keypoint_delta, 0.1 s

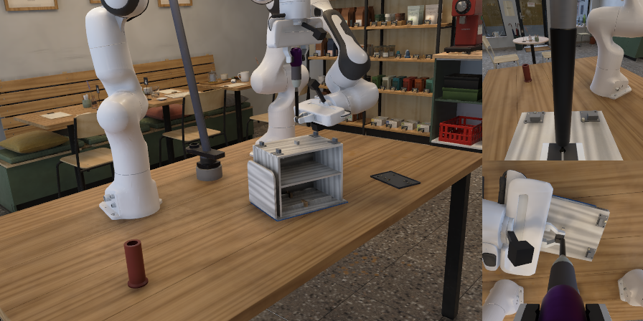R 155 123 1387, 0 100 -1, -78 -1 -63, 36. L 163 310 1391, -90 17 -40, -41 0 91, 2. Camera 1343, -2 30 96, 100 6 0

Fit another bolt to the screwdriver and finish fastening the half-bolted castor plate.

R500500500492501494508501506 L500499500497500507503500492
